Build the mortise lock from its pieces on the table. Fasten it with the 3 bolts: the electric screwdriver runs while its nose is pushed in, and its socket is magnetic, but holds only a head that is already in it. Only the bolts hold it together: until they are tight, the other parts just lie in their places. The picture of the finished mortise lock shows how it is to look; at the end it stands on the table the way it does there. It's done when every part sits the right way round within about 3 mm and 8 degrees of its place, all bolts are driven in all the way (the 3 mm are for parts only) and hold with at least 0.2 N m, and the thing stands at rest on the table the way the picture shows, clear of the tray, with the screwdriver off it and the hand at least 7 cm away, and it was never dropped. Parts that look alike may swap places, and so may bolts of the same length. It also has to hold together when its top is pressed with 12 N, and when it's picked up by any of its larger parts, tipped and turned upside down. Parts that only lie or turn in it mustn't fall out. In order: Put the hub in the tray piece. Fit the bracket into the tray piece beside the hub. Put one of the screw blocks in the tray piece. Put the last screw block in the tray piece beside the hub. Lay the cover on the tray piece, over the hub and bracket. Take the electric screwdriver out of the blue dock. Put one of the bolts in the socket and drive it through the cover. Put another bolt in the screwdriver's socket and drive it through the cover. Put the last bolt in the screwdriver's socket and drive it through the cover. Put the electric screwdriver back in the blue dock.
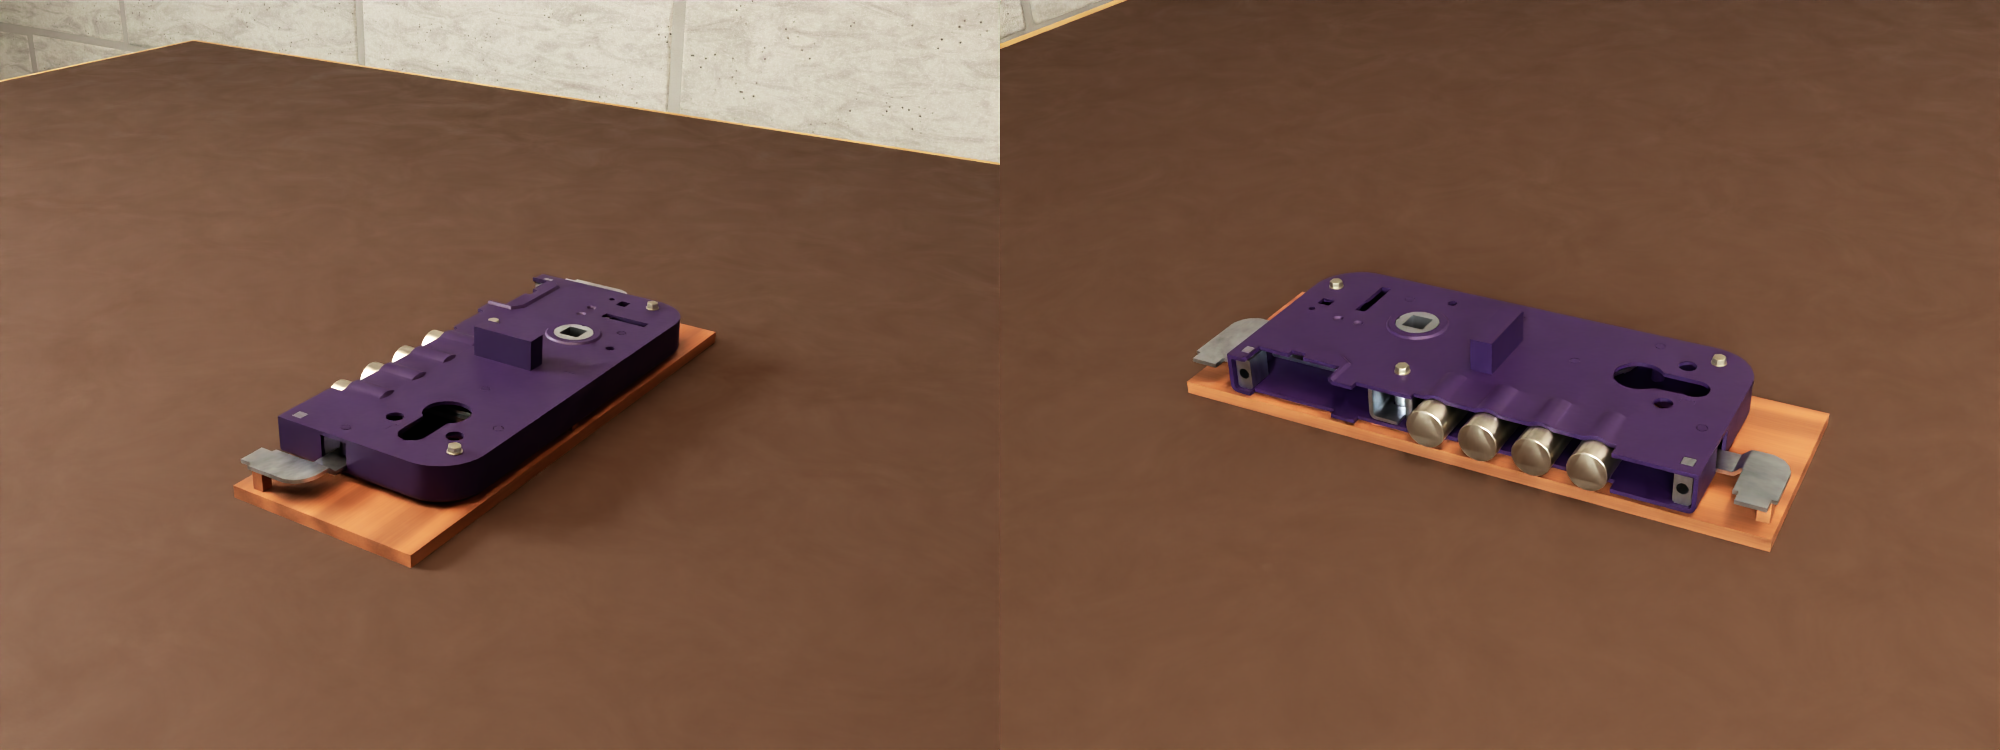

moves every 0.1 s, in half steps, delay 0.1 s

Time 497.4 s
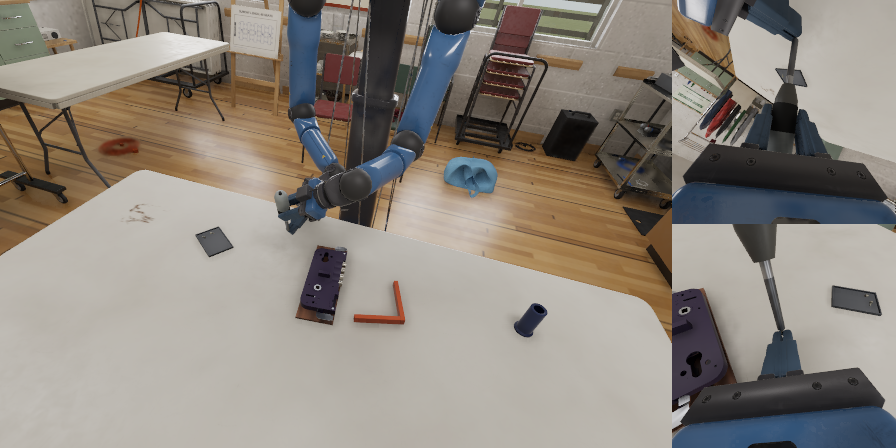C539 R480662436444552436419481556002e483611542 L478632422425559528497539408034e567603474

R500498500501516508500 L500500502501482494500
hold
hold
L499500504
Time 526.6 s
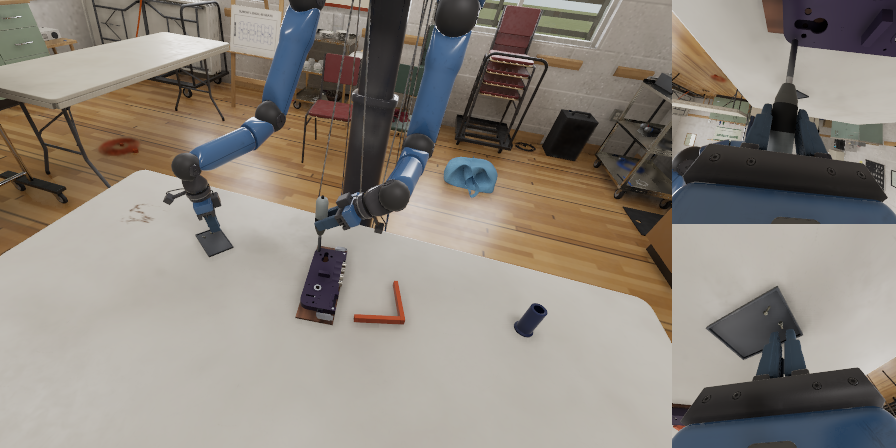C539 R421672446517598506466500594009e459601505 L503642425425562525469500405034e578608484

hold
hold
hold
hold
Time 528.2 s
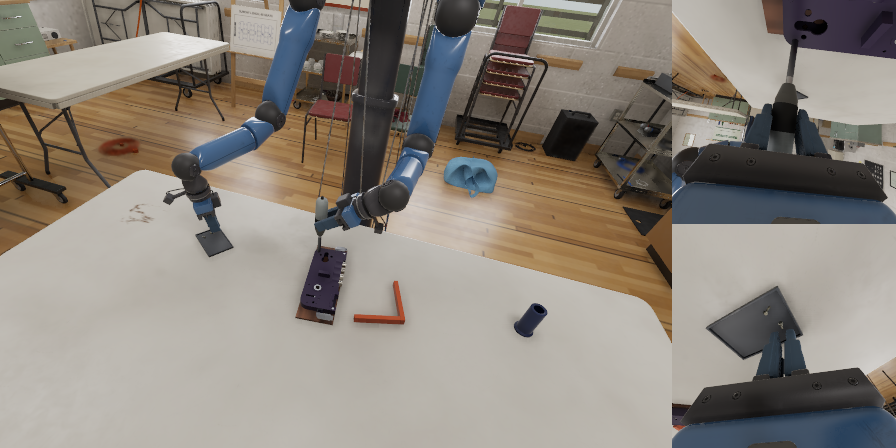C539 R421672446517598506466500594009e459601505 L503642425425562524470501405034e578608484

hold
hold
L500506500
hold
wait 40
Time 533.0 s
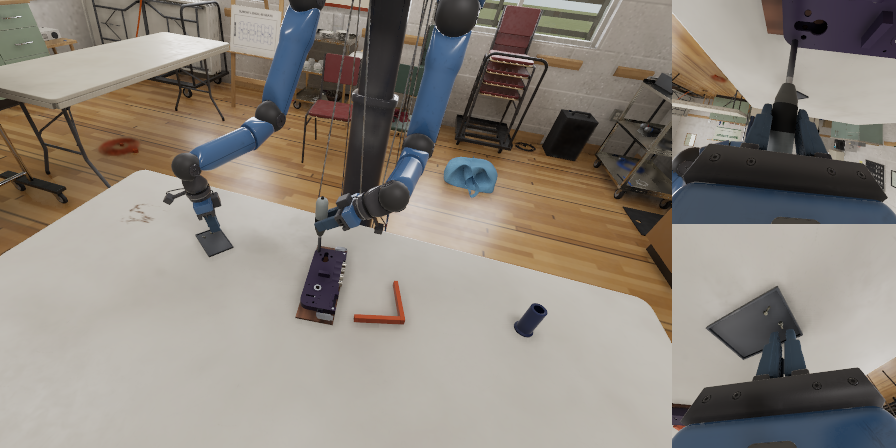C539 R421672446517598506466500594009e459601505 L503642425425562525469500405034e578608484

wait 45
R500508500500502500500 L500500500
R500516500 L500494500
R500514500 L500490500
R500508500 L500482500
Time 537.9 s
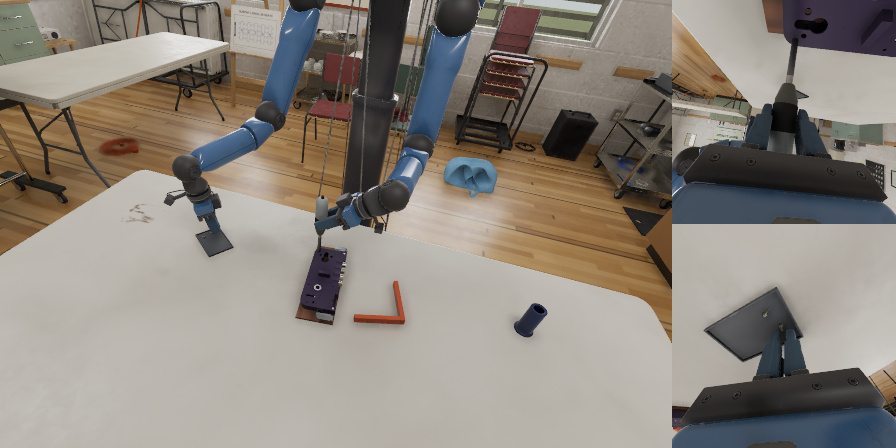C539 R421674446517598506467500594009e459601505 L503642425425562525469500405034e578608484

R502506502 L500468500
R502506502 L502462502
L500462502
L500470500
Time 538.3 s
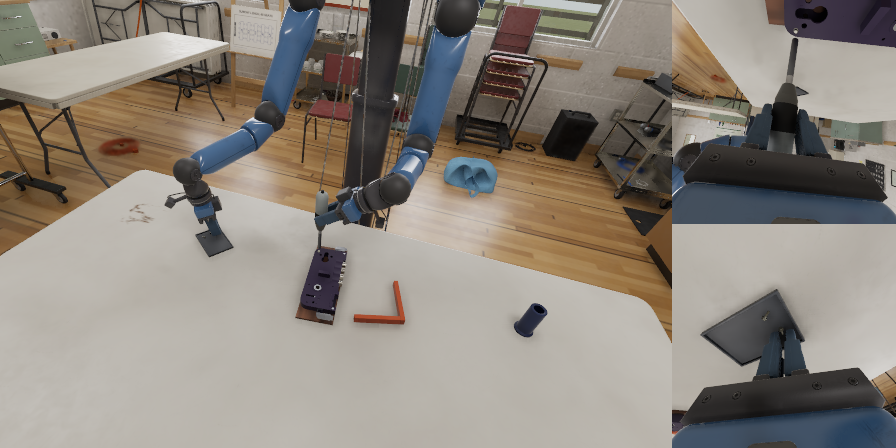C539 R421676446517598506467500594009e459600505 L503637425426563524469500405034e578608484

L500482500
hold
hold
R500502502500500500491
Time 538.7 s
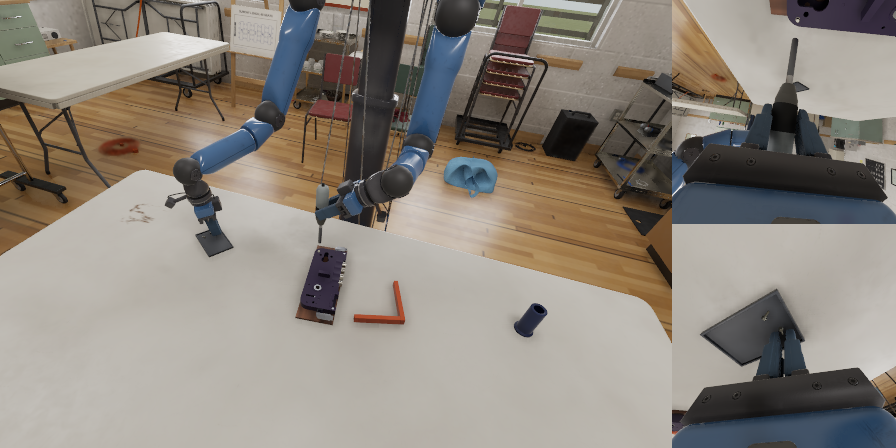C539 R421676446517598506467500594009e459600505 L503632425426562524469500405034e578608483

hold
hold
hold
hold
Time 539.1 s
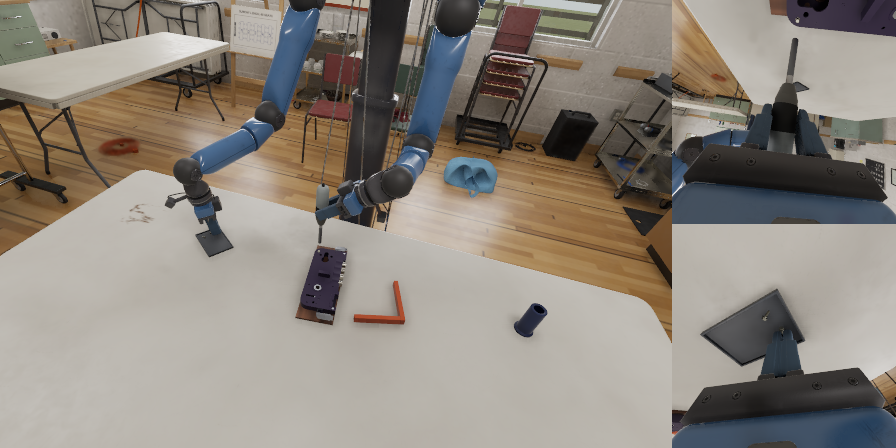C539 R421676446517598506467500594002e459600505 L503632425426562524469500405034e578608483

hold
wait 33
R502494500
R504476499
R510468499496498502500
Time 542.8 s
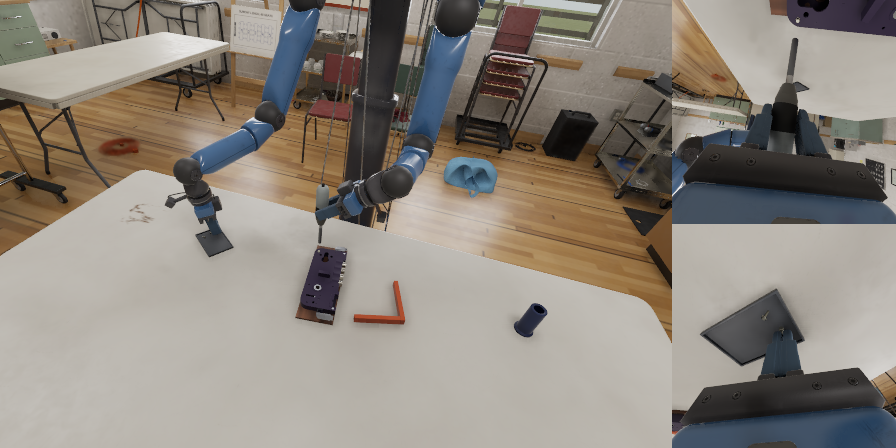C539 R421676446517598506467500594002e459601505 L503632425426562524469500405034e578608483

R518476500489494511500
R526488501484490518500
R532494500481486523500
R534498500479486525500
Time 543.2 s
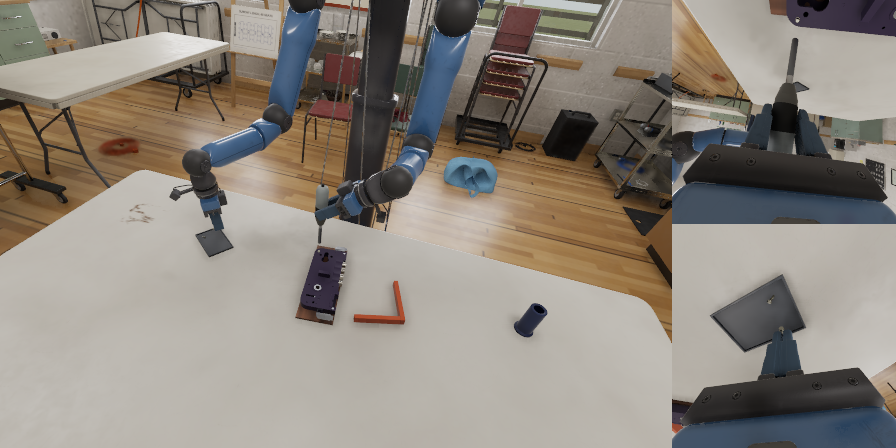C539 R425671446509600499463504593002e466605512 L503632425426562524469500405034e578608483

R536500497479486525500
R536502497479484525500
R536502497477484525500
R536500499477484525500
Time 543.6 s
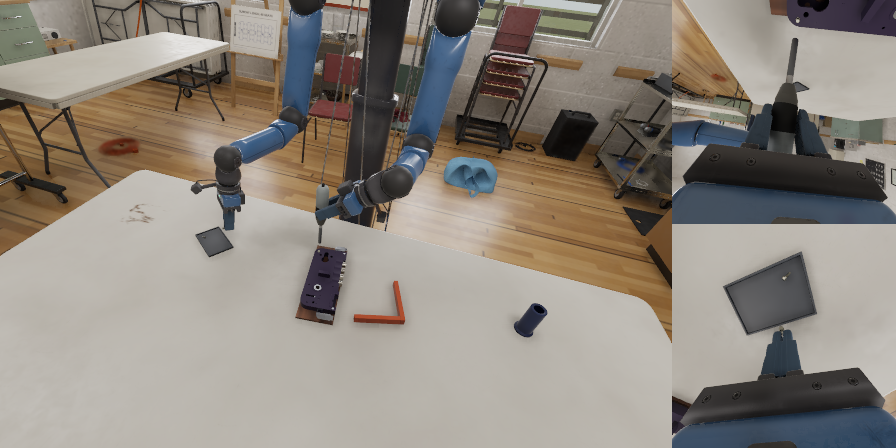C539 R433670445490598484451510587002e477609525 L503632425426562524469500405034e578608483

R538498499479486525500
R540498497479486525500 L494496503500502500500
R540498497477484525500 L481494508500508500500
R538498497477484525500 L464492517502514500500
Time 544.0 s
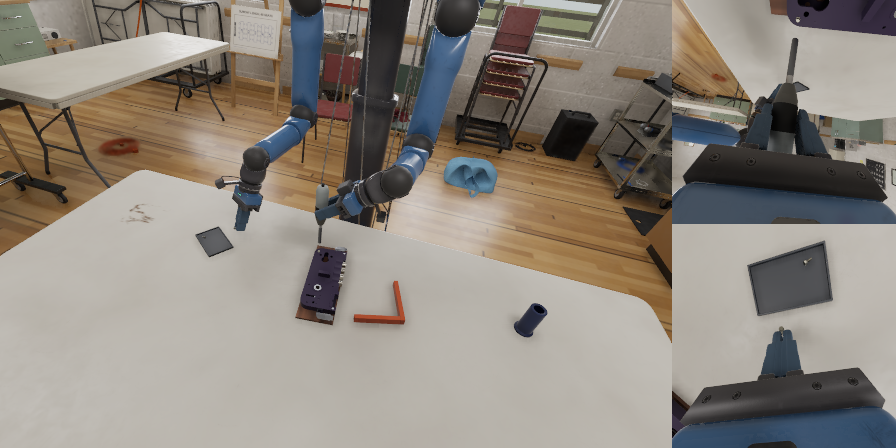C539 R441670445475591466440512579002e485611539 L503632425426562525468500405034e578608483

R538496499477484523500 L447488525502520500500
R540496499479484523500 L435484530502524500500
R540496499479486525500 L426480534504526499500
R540494497477486525500 L422478536504528499500
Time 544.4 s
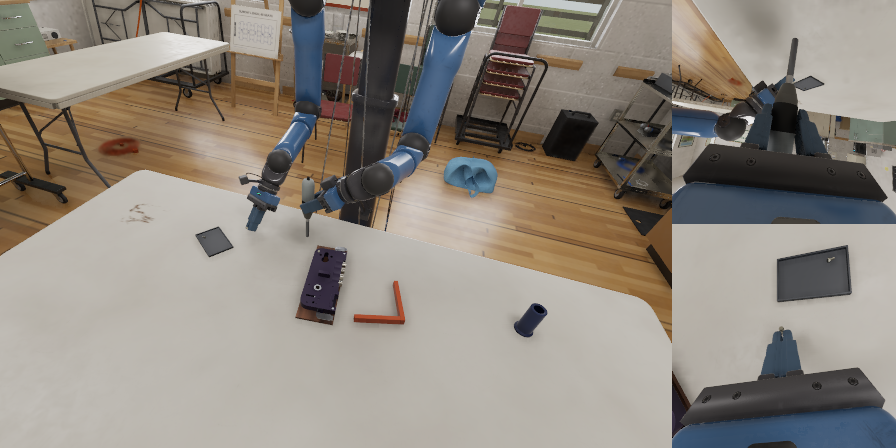C539 R450669444464578448428512568002e487610552 L492630430431563536455502411034e572605478

R540494497477484525500 L422478534502528500500
R540494499479484525500 L423480532502528500500
R542494501479484525500 L431484529504528498500
R540496499479486523500 L443492523502524498500
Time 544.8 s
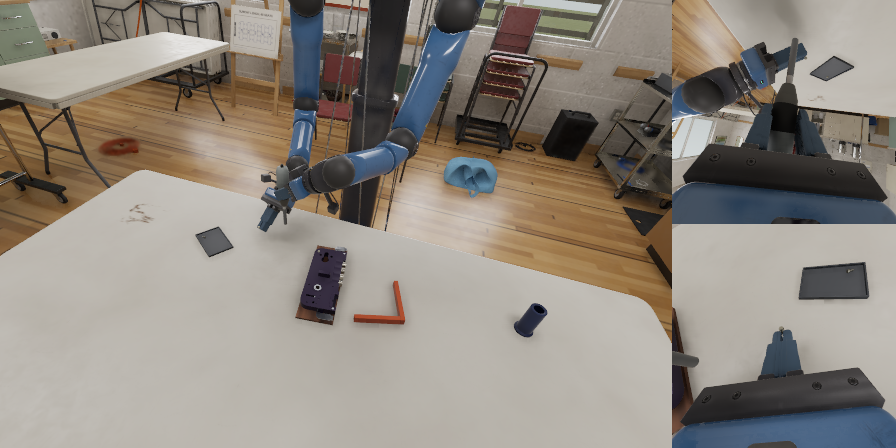C539 R458668444457562434420508560002e485608560 L476627437439562550439504421034e559599469

R532496500482488518500 L458504515500514500500
R524494501488490514500 L475516509500506502500
R512496500 L493524505
R504498499 L502522502
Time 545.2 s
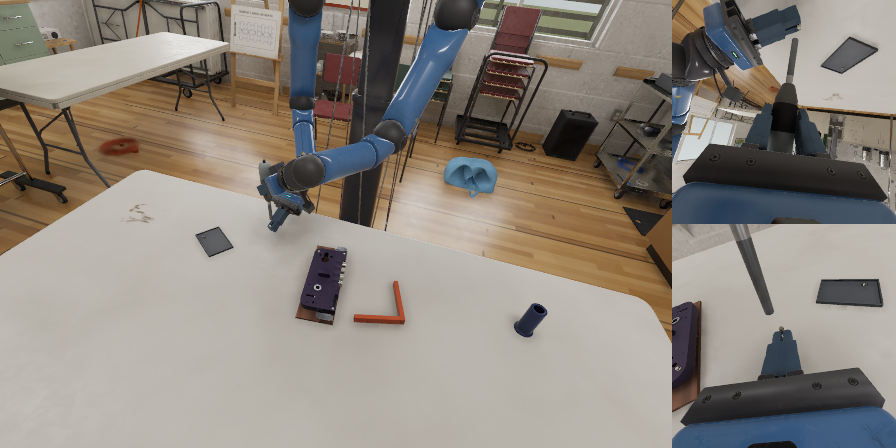C539 R466667444456544422413502550002e481608561 L464628442449562559427505432034e550593465

hold
hold
L500498500
hold
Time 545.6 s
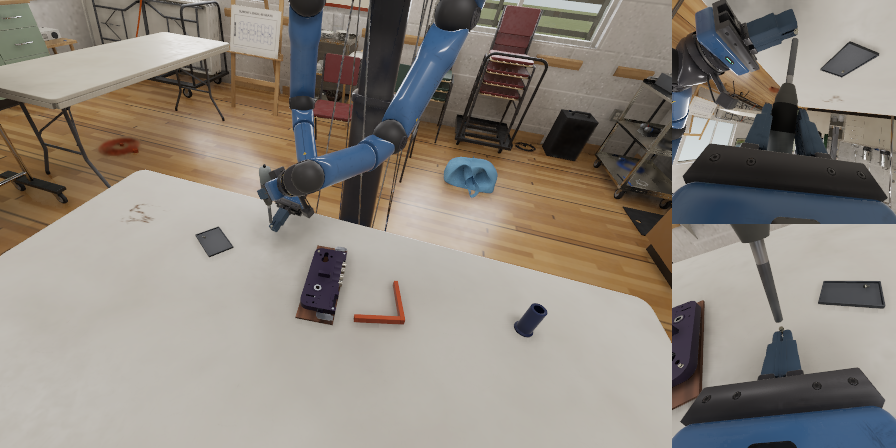C539 R467667444456543421413502549002e481608561 L464631442448562559427505431034e550593465

hold
hold
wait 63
R500494500
R500488500498500500500
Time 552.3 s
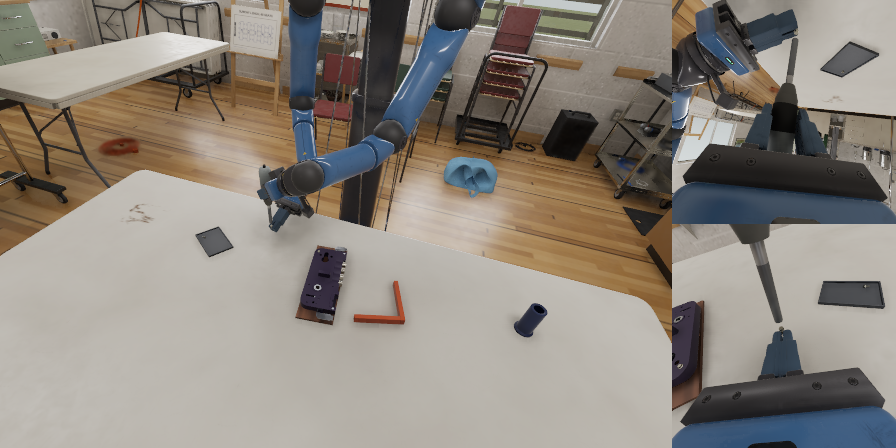C539 R467667444456543421413502549002e481608561 L464631442448562559427505431034e550593465

R500486500
R500488500
R500490498
R500492498
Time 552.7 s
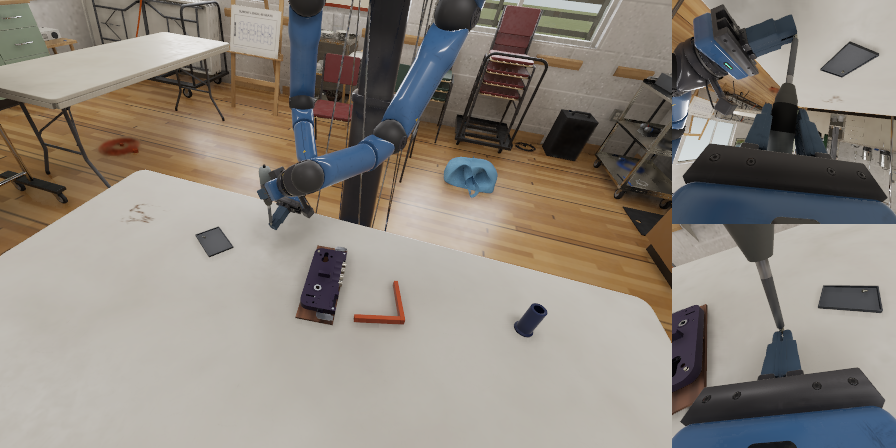C539 R466664443456543421413502549002e481607562 L464631442448562559427505431034e550593465

R500494502
R502496504
R501498504
R498498502 L500498500500500500500
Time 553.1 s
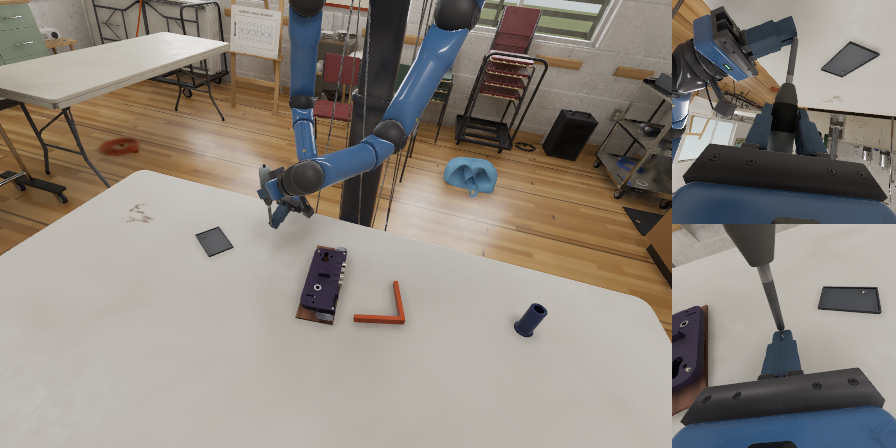C539 R467664443456543421413502549002e481607563 L464631442449562560427506431034e550593465

R496498501
R498498496 L502500500
R499498496
R501498496
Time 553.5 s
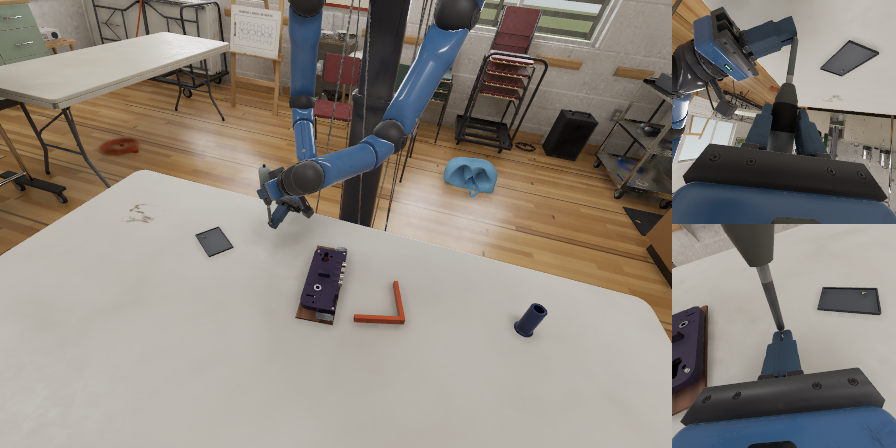C539 R466664443456543421413502549002e481607563 L464631442448561559427505431034e550593465

R504498498
R506496499
R504496501
R502496504
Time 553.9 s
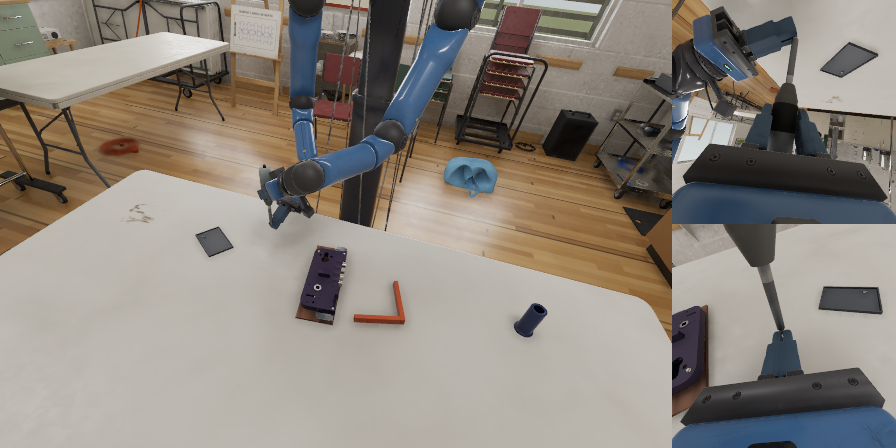C539 R467664443456543421413502549002e481607562 L464631442449562559427506431034e550593465

R499496506
R497496504498500502500
R498496500498510502500 L500500500498490500500
R500496498500524502500 L500500500498476498500
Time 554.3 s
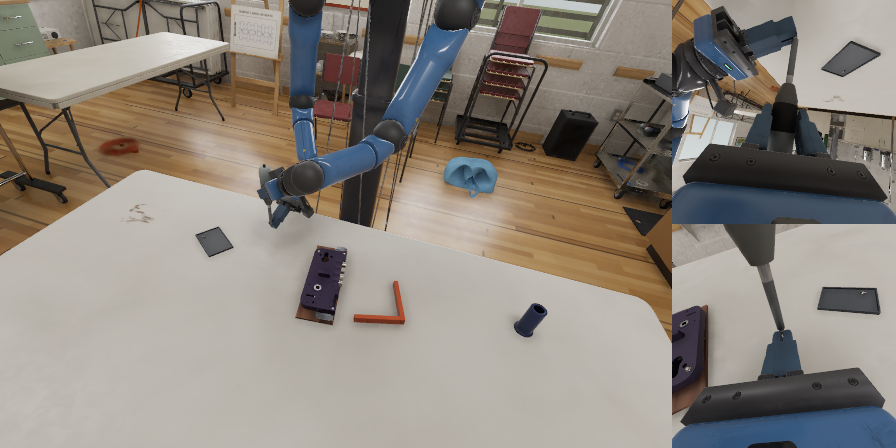C539 R466664444455543421413502550002e481607563 L464630442448561559428506431034e550593465

R502496498500532502500 L502500500498468498500
R502496498500532502500 L502500500500468498500
R500496500500532502500 L502500498500468498500
R500498500500532500500 L500500500500468498500
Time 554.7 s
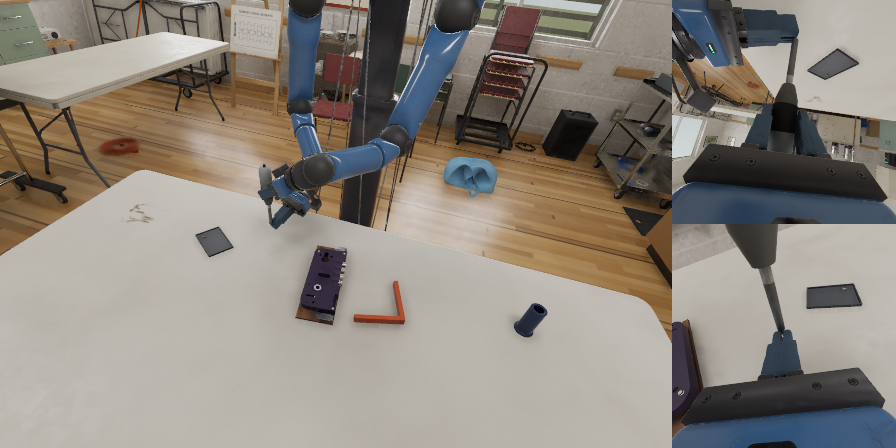C539 R467663443438543434427500569002e480609554 L464630442437563545446505416034e556599472

R500498500500532500500 L500500500500466498500
R498498502502534502500 L502498500500468500500
R498496500502534502500 L502498500500468500500
R500496500500532502500 L502500500500468498500
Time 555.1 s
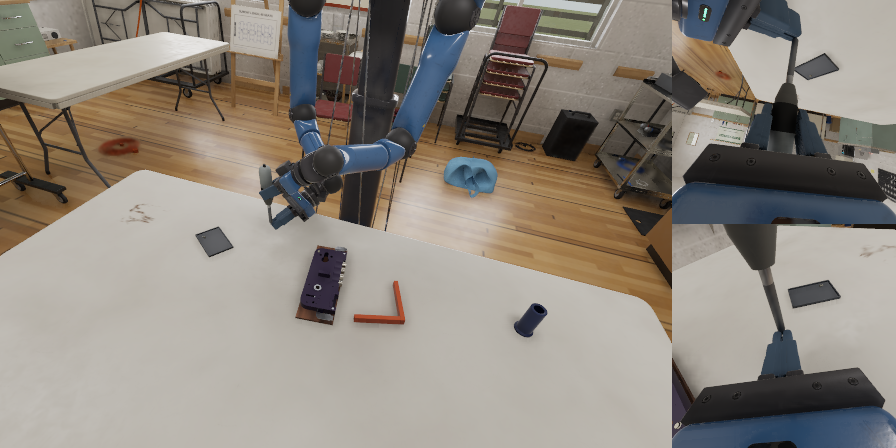C539 R467663443425543450444499583001e483611542 L464630442429564529466505406034e563604480

R500498502500522502500 L502500502502478498500
L500500502502492498500
R498498500
L500500502500500498500
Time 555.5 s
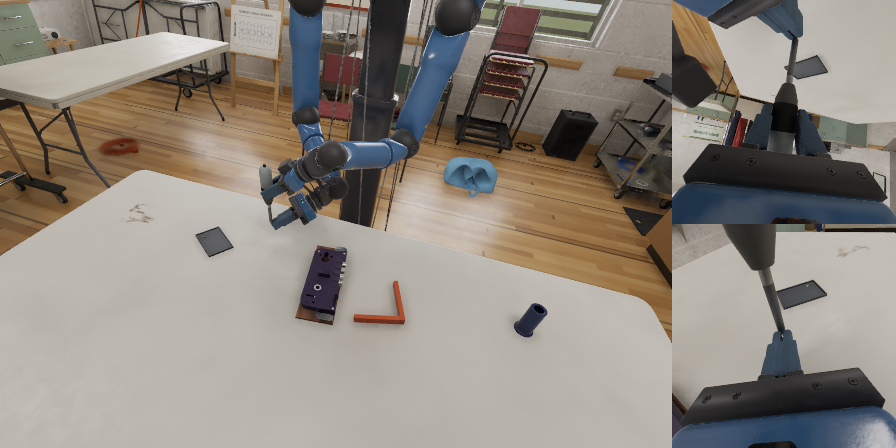C539 R467663443417543463459498591002e486611534 L464630442425564517482505402034e566606485

hold
hold
hold
hold
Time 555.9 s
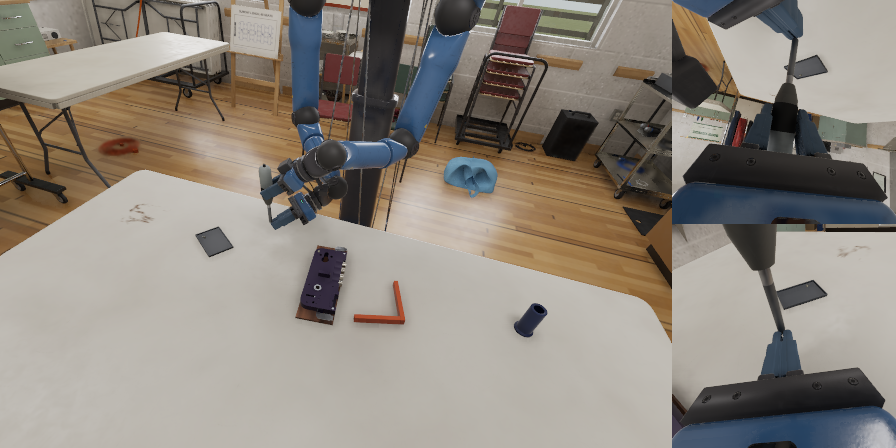C539 R467663443418543463458498591002e486611534 L464630442425564517482504402034e566606485

hold
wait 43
R500498500500500500514
R500498500500500500512
hold
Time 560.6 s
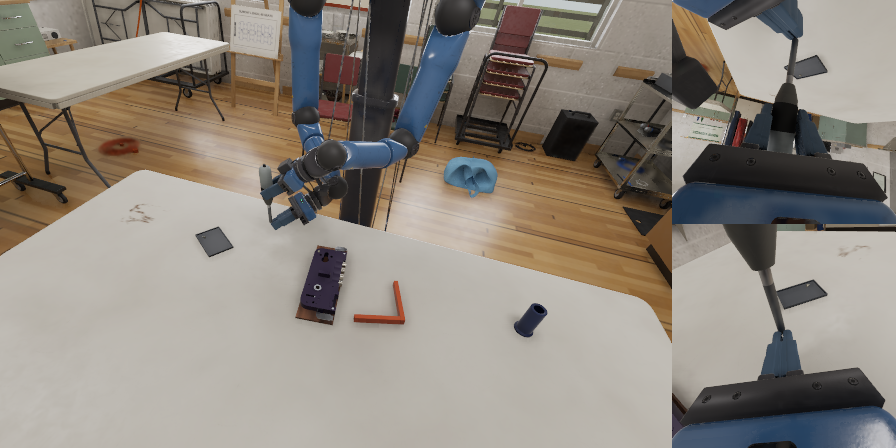C539 R467663443418543463458498591002e486611534 L464630442425564517482504402034e566606485

hold
hold
hold
R500504500
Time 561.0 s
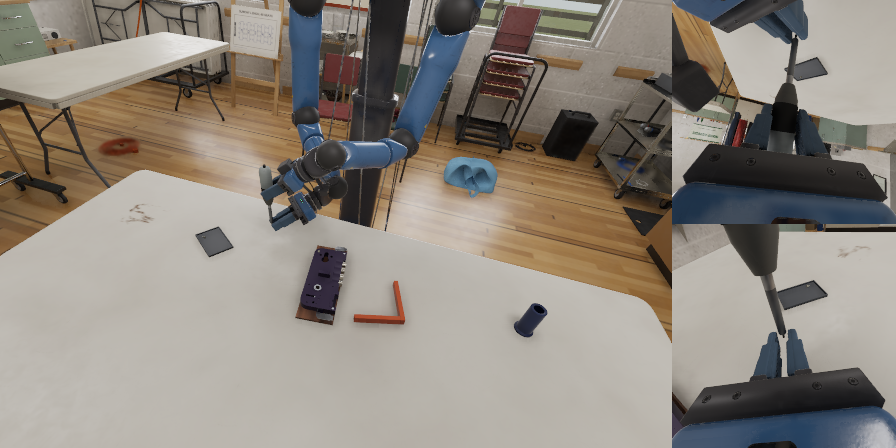C539 R466663443418543463458498591014e486611534 L464631442426565517482505402034e566606485

R502514500
R502520502
R502518502
R500512500
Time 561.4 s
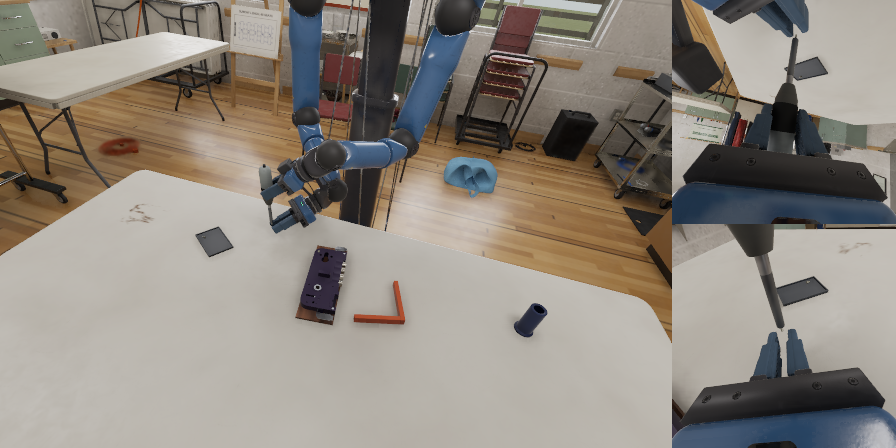C539 R467665443418543463458498591014e487611533 L464631442426565517482505402034e566606485

R500506500
R500502502
hold
hold
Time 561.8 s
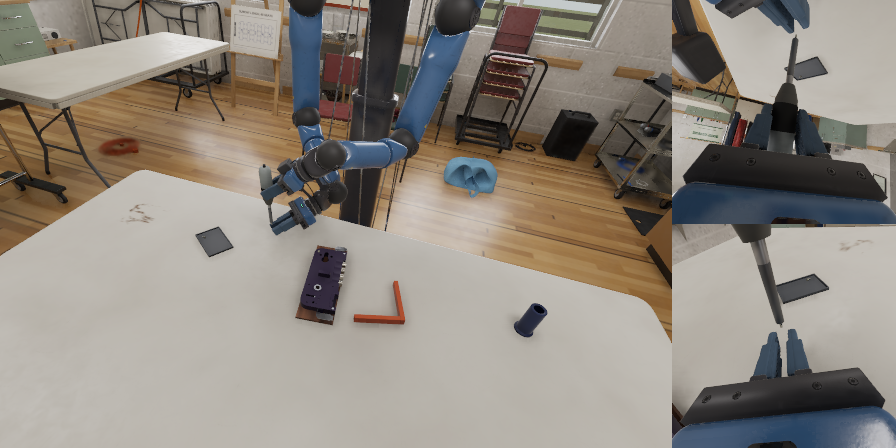C539 R467667443418543463458498591014e487611533 L464631442426565517482505402034e566606485

hold
hold
hold
hold
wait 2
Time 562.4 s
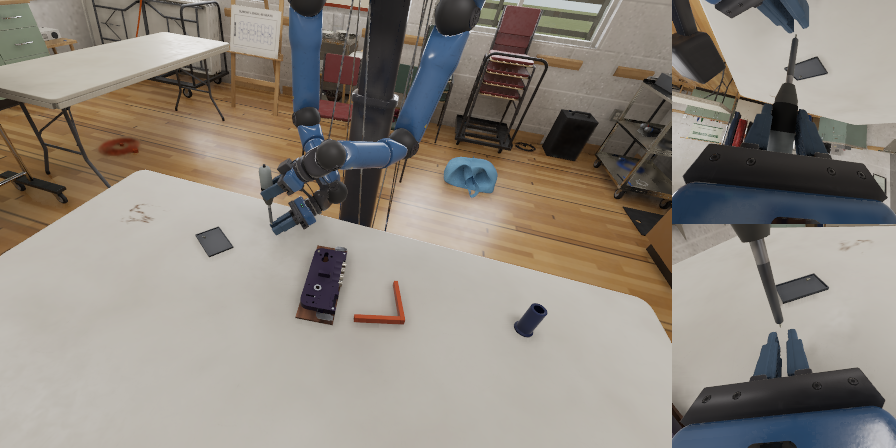C539 R467667443418543463458498591014e487611533 L464631442426565517482505402034e566606485

hold
hold
hold
hold
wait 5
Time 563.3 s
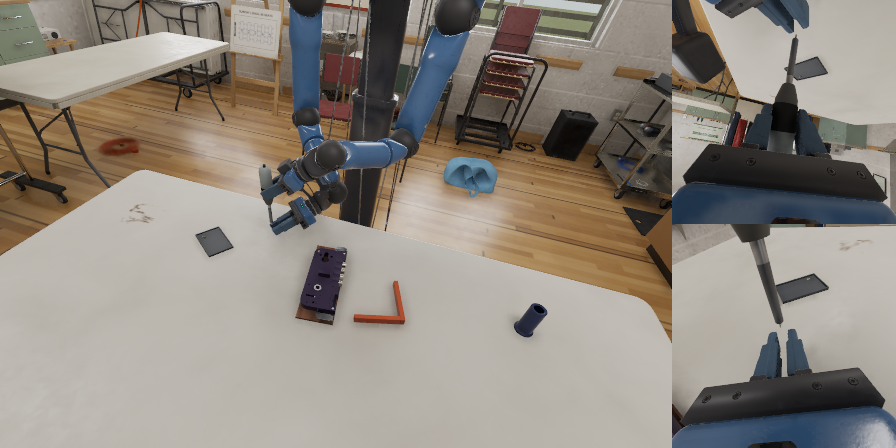C539 R467667443418543463458498591014e487611533 L464631442426565517482505402034e566606485

hold
hold
hold
hold
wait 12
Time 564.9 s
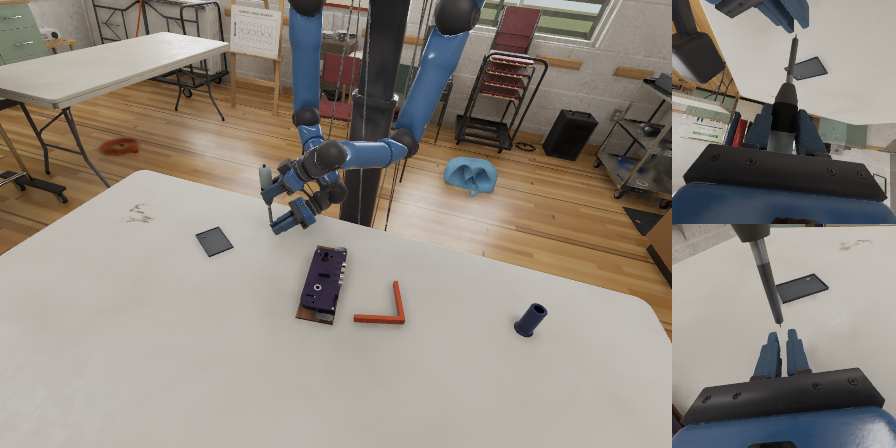C539 R467667443418543463458498591014e487611533 L464631442426565517482505402034e566606485

hold
hold
hold
hold
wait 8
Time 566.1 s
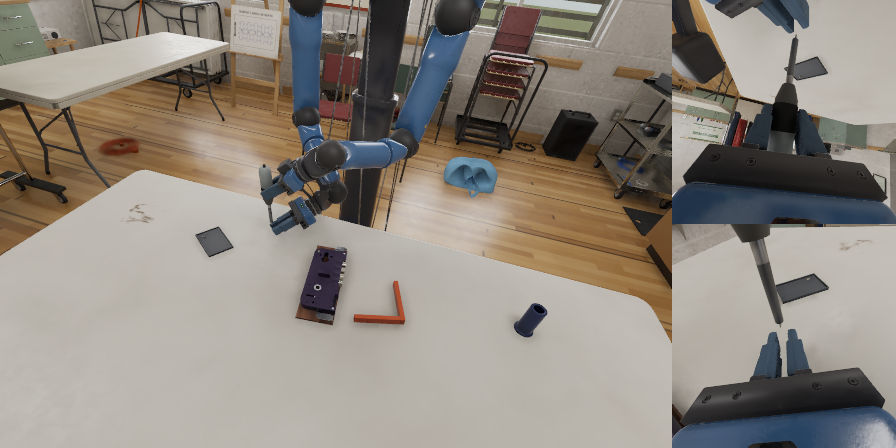C539 R467667443418543463458498591014e487611533 L464631442426565517482505402034e566606485

hold
hold
hold
hold
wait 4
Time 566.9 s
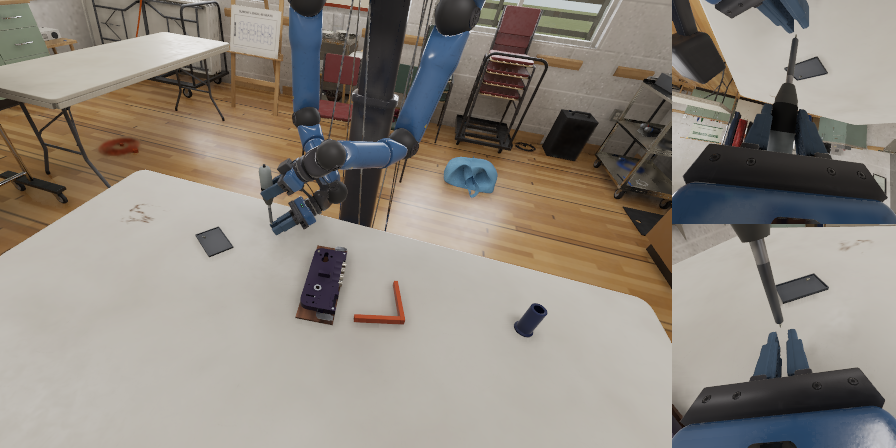C539 R467667443418543463458498591014e487611533 L464631442426565517482505402034e566606485

hold
hold
hold
hold
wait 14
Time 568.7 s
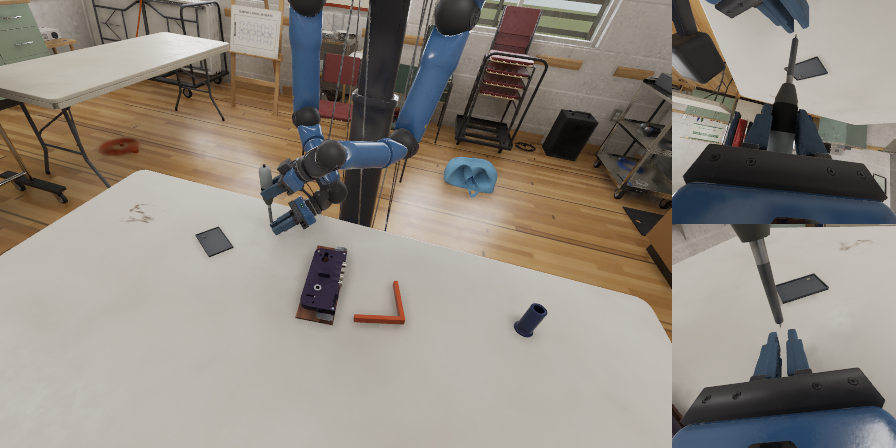C539 R467667443418543463458498591014e487611533 L464631442426565517482505402034e566606485

hold
hold
hold
hold
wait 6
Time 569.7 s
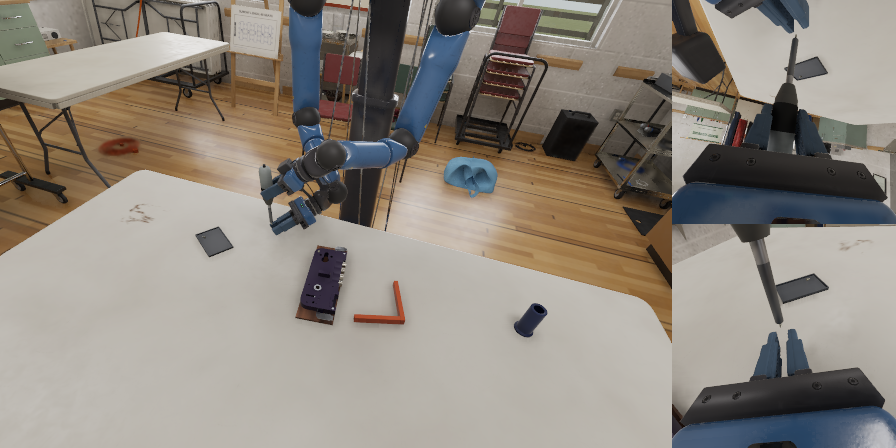C539 R467667443418543463458498591014e487611533 L464631442426565517482505402034e566606485

hold
hold
hold
hold
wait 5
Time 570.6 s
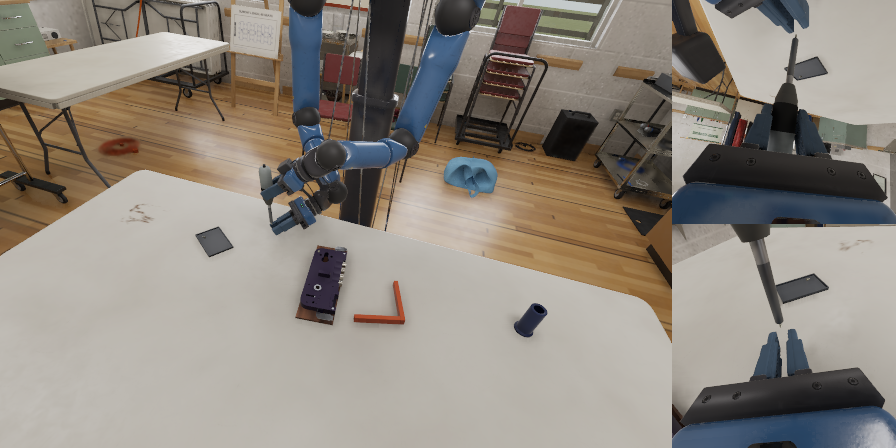C539 R467667443418543463458498591014e487611533 L464631442426565517482505402034e566606485

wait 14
R502498502500500500496 L502496498
R511492505498502500500 L505484491
R517486510496504499500 L510472481500498502500
R509488509489510493500 L524480453498494502500
R495494507482520488500 L539494426498492500500
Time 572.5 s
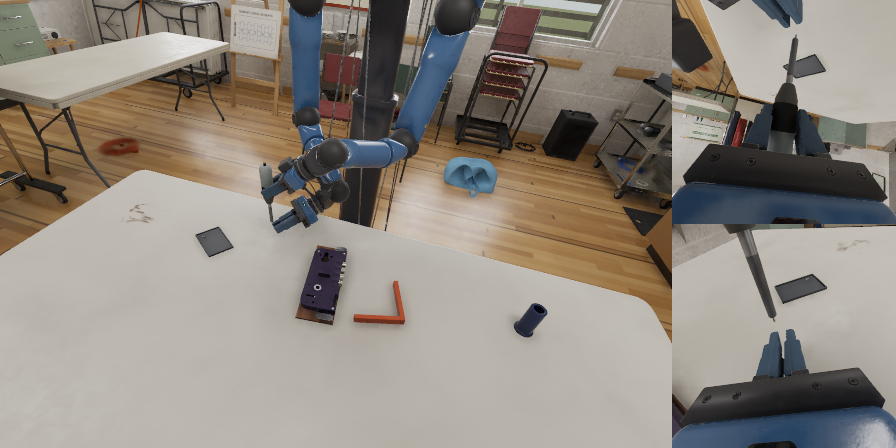C539 R469666444417543463460500591009e487611533 L465628439425564517482505402034e566606484

R486498502478524485500 L547500413498492502500
R482500498478524485500 L549500407498492502500
R478502499478526485500 L551502407498492500500
R478502501478526485500 L551498411498490500500
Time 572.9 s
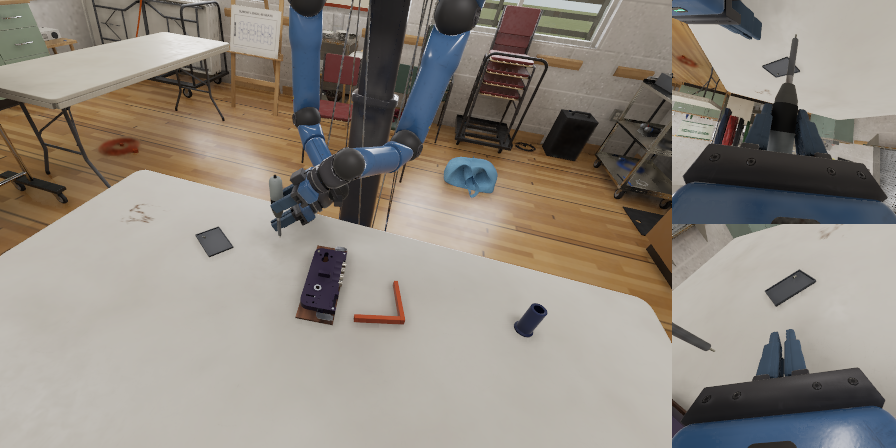C539 R466665445416546470476518595009e487610532 L475628421424564511488504401034e567604478

R480500503478524487500 L551500409498490502500
R482500502478524485500 L550500405496490502500
R480500501478524485500 L548502405496490501500
R480500499478526487500 L547504409498490500500
